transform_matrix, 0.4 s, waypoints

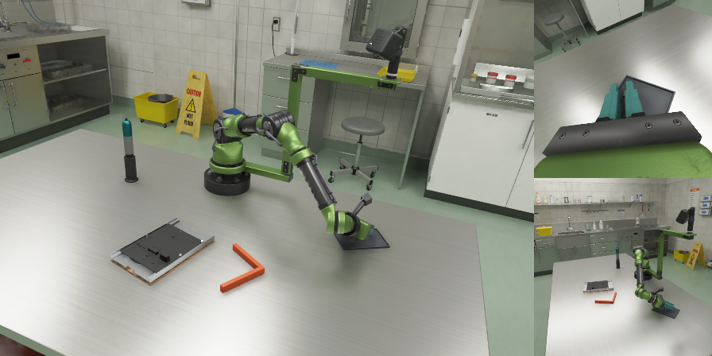R 83 527 26, -82 32 -47, 37 93 -1, 14. Camera 1200 601 703, -84 -31 -44, -38 92 7
matrix: -0.434 0.372 -0.821 0.083 0.182 0.928 0.324 0.527 0.882 -0.008 -0.471 0.026; gripper: 0.014

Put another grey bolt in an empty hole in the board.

matrix: -0.434 0.372 -0.820 0.083 0.183 0.928 0.325 0.527 0.882 -0.009 -0.471 0.020
